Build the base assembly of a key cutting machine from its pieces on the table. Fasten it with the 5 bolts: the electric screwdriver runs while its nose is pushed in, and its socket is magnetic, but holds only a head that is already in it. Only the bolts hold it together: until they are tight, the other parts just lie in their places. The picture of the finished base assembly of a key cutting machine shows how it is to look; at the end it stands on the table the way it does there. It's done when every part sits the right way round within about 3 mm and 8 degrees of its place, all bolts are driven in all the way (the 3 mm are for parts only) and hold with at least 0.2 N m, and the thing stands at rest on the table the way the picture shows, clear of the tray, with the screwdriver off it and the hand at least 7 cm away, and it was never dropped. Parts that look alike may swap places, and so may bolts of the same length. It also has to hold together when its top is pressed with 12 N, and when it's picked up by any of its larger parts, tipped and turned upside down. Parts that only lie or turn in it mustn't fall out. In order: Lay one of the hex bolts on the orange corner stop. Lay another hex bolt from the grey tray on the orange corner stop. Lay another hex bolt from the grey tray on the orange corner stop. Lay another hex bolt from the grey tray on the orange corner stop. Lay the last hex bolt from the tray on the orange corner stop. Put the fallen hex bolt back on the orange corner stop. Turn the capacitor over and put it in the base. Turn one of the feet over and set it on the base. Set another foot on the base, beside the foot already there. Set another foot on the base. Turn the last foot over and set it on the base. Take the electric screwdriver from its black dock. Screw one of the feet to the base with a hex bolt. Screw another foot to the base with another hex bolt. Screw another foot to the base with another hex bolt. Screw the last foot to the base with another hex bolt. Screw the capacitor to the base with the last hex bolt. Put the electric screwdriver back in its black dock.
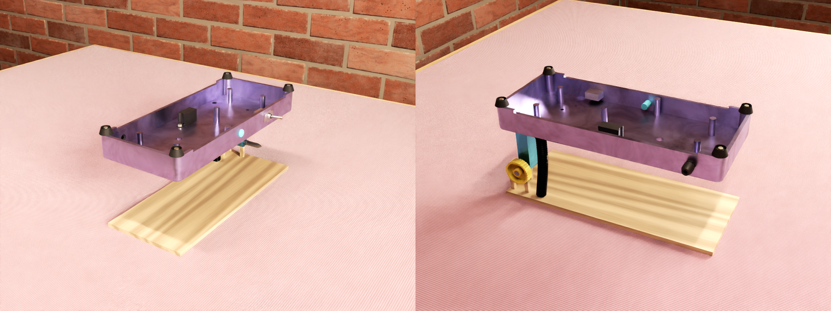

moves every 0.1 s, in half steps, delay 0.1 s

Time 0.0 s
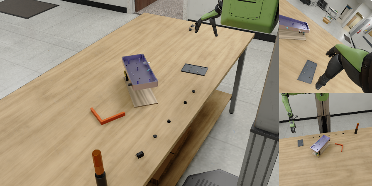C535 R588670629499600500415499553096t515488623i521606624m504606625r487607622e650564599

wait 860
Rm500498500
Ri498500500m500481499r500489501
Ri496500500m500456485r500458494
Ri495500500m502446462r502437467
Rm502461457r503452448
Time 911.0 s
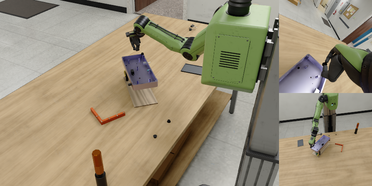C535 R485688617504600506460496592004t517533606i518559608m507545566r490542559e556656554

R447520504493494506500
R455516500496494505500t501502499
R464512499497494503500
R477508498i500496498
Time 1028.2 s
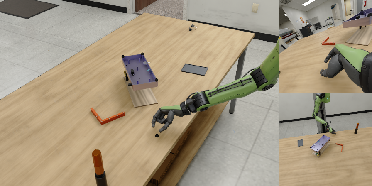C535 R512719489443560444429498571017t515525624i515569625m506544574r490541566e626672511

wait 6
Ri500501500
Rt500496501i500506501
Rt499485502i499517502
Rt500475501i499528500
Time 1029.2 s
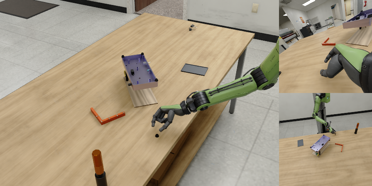C535 R512719489443560444429498571018t515524624i515571625m506544574r490541566e627672512

Rt500472499i500528498
Rt501478497i501518497
hold
hold
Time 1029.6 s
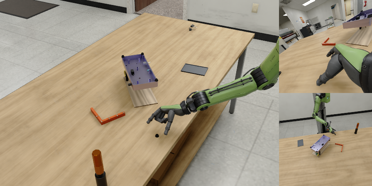C535 R512719489443560444429498571066t515493624i515603624m506544574r490541566e627672512

hold
hold
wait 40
R500496500t500509501i500496501
R498484499503500499500t500515501i500489502
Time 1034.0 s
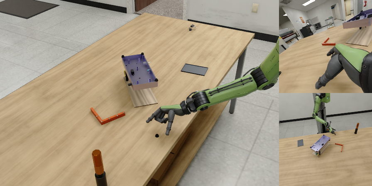C535 R512719489442560444429498571071t516489623i515605624m506544574r490541566e627672512

R497476501508500496500t500515498i500488501
R496484505517498494500t500511492i500487495
R493500506522496491500t500512485i500489490
R489510507526496488500t500510486i500488483
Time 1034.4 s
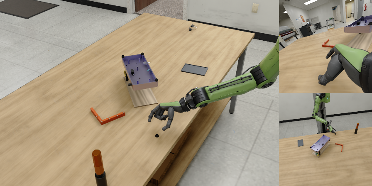C535 R511716490445567449429494570042t516508619i515587622m506544574r490541566e626671513

R489514507529494485500t501512490i501490487
R492514505532492484500t501510496i501490493
R493514506530492483500i502490499
R496516505528492483500t500502500i500495500
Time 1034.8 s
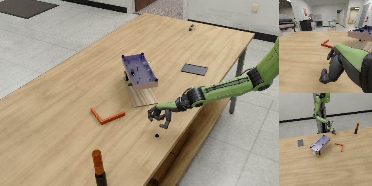C535 R510719492455582463424487564021t517522607i517573608m506544574r490541566e622672510

R497516503526490482500i501496500
R499514504527490480500
R499512502527488480500t500503500i500498500
R500510500525486479500t500502500
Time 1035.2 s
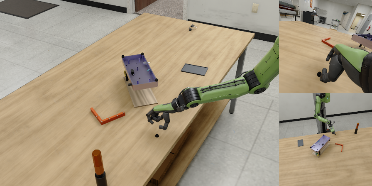C535 R510723494468592476419486557017t517523607i518568608m506544574r490541566e617673507

R503510499523486479500t500503499i500497499m500500499
R503508499520486480500t501505498i501493498m500500497r500500497
R503506497518486481500t501507497i501493497m500500497
R503504497514488484500t501500501i500503501m500500502r500500501
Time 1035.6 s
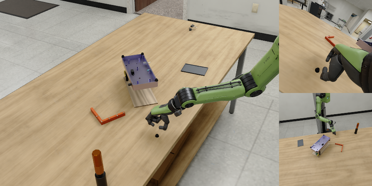C535 R511726495487599492411491544009t517529605i518562606m506544572r490541564e612674503

R503502497512490485500m500500502
R503502497509490486500m500500502
R503502497508492490500m500500501
hold
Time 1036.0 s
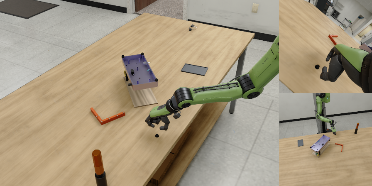C535 R512726494497600500407497537012t518528607i518566608m506544573r490541566e609674500

hold
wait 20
R499502497
R500506496500498500500
R500508496
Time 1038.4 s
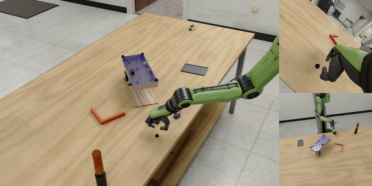C535 R513727494499600501406498535013t518528607i518567608m506544574r490541566e608674499

R500510496500498500500
R498510495
R498510493498498499500
R498508493
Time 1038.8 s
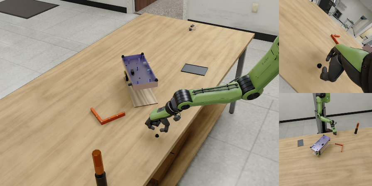C535 R512729493499600501406499534013t518528607i518567608m506544574r490541566e608674498

R498508493
R496510492500498500500
R496510492500498500500
R498508493500498500500
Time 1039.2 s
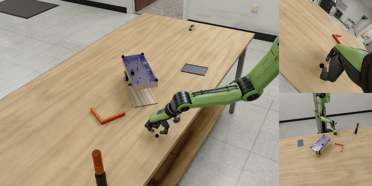C535 R512731492499600500405499533013t518528607i518567608m506544574r490541566e607675497

R499508497
R500506500
R500504500
R500506500500498500500
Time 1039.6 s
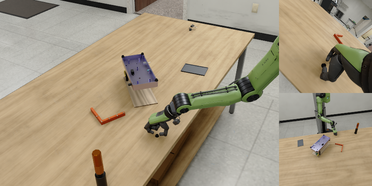C535 R512732491499600500405499532013t518528607i518567608m506544574r490541566e607675496

R500506500
R500506500
R500504500
R500502500
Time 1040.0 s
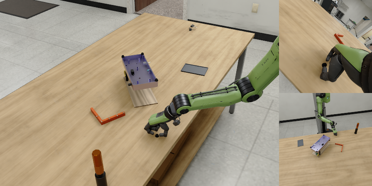C535 R512734491499600500405499531013t518528607i518567608m506544574r490541566e607675496

R500502500
R500504500
R501504498
R501504498
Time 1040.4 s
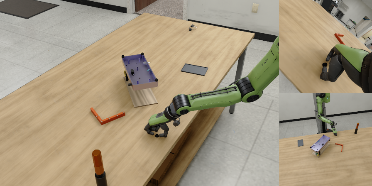C535 R512735491499600500405499531013t518528607i518567608m506544574r490541566e607675495

hold
R500504500500498500500i499500500
R500506500
R500500500500500500500t499500500
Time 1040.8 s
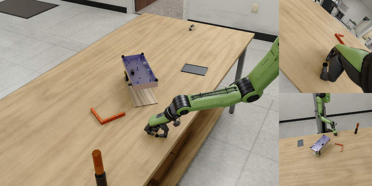C535 R511735491499600500405499530013t518527606i517567607m506544574r490541566e607675495

hold
Ri500500501
hold
hold
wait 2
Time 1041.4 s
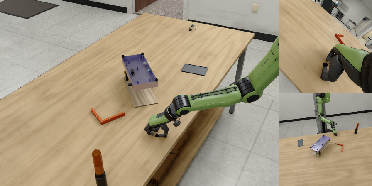C535 R511735491499600500405499530012t517527607i517566608m506544574r490541566e607675495

hold
hold
hold
R502500501
hold
Ri499500500
hold
hold
hold
Ri499501500
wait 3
Rt501505500i501495500
hold
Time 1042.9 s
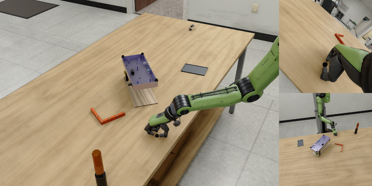C535 R512735491499600500405499530013t517527607i517567608m506544574r490541566e607675496

Ri501495500
Ri500495500
Rt500501500i500495500
Rt500502500i501495500
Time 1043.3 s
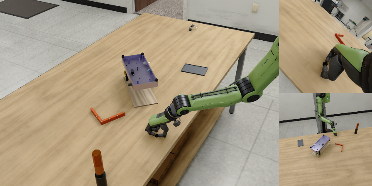C535 R512735491499600500405499530005t518532607i518561608m506544574r490541566e607675496

Rt500500499i500499499
Rt500501498i500498498m500500497r500500497
hold
Rt501504499i501496499m500500497r500500497
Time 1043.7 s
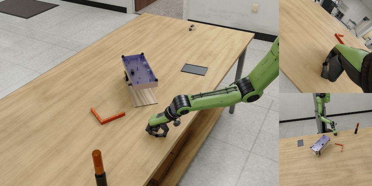C535 R512735491499600500405499530005t518532606i518559608m506544574r490541565e607675495

Rm500500497r500500497
Rt500503499m500500497
Rm500500497r500501498
Rm500500497r500501498
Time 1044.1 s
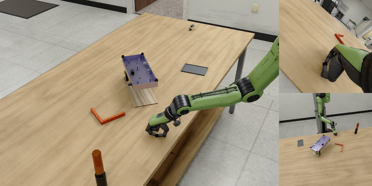C535 R512735491499600500405499530004t518532607i519559608m506544569r490541561e607675496

hold
hold
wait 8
R500498500
R497480503500502500500
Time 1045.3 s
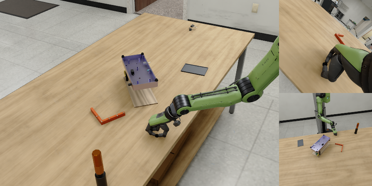C535 R512735491499600500405499530004t518532607i519559608m506544566r490542559e607675496

R492460510502506501500
R480450525503510499500
R468446539505516498500i500496498
R460442551505520498500
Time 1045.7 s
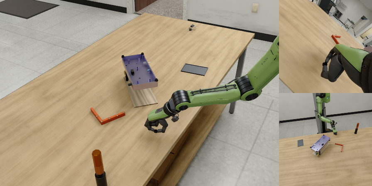C535 R511729493499600501406499533004t518532607i519559609m506544566r490542559e605674498

R457440559504522500500
R460438562504524500500
R462438567504526500500
R465440570503526499500
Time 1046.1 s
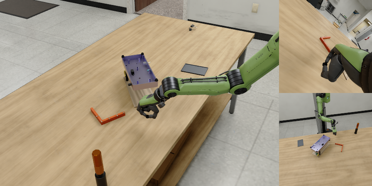C535 R501715506500600504413498549004t518532607i518559608m506544566r490542559e595668502

R471442572502526501500
R473446578501528503500
R476450581501528503500
R480458582499528502500
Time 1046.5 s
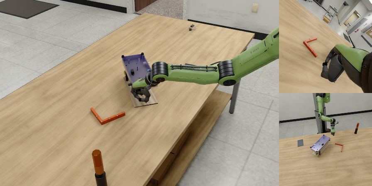C535 R493702521501600505425497566004t518532607i518559608m506544566r490542559e585660506

R483466581497528501500
R487472574497526501500
R493476566499522504500
R498482552499518504500
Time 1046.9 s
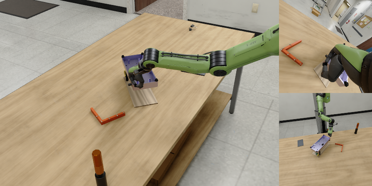C535 R489695538501600503441498581004t518532607i518559608m506544566r490542559e576650510

R502484541499514502500
R501490522
R502498507500502500500
hold
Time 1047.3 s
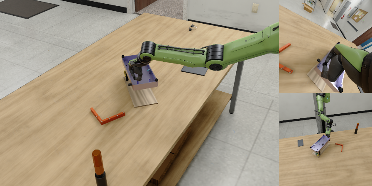C535 R488692547500600502449498586004t518532607i518559608m506544566r490542559e574645512

hold
hold
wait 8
Ri501496497
hold
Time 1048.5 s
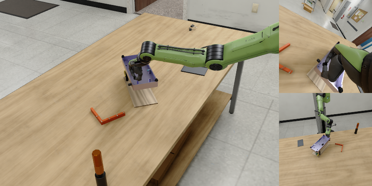C535 R488692547500600502449498586004t518532607i518559608m506544566r490542559e574645512

hold
Ri501496498
hold
hold
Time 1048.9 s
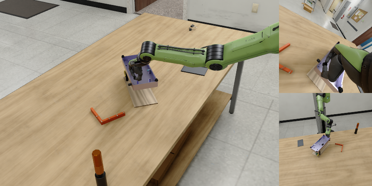C535 R488692547500600502449498586004t518532607i518559608m506544566r490542559e574645512

hold
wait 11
Rt501503498
hold
hold
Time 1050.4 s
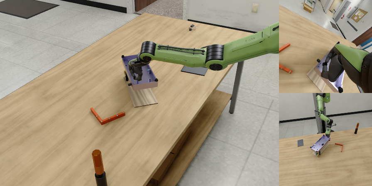C535 R488692547500600502449498586004t518532607i519559608m506544566r490542559e574645512

hold
hold
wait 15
Rt499503498
hold
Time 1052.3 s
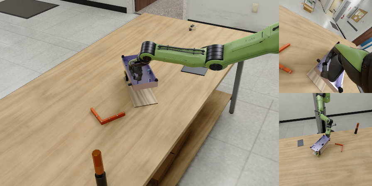C535 R488692547500600502449498586004t519532607i519559608m506544566r490542559e574645512

hold
hold
hold
hold
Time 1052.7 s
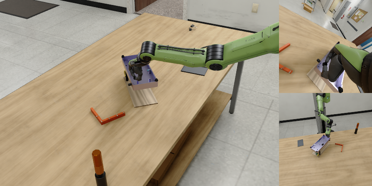C535 R488692547500600502449498586004t518532607i519559608m506544566r490542559e574645512

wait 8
Rt501503498
hold
hold
hold
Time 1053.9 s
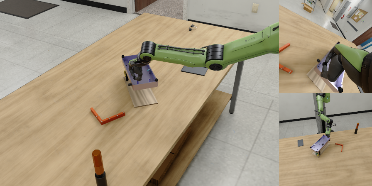C535 R488692547500600502449498586004t518532607i519559608m506544566r490542559e574645512

hold
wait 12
R499504497
R496516494500496500500
R492524493497494501500
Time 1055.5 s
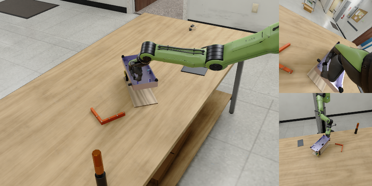C535 R488693547500600502449498586004t519532607i519559608m506544566r490542559e574645512

R492524493497496501500
R494518493499496502500
R497514497
R500510500500498500500
